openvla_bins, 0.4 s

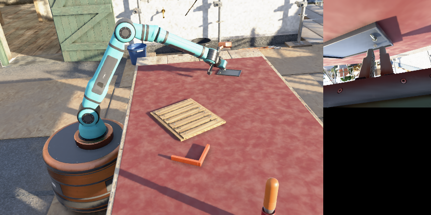R 420 -269 2037, 51 23 83, -80 -23 56, 12. Base. Camera 832, -8 -87 -49

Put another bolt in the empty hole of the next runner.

128 132 131 128 128 128 27 128 128 128
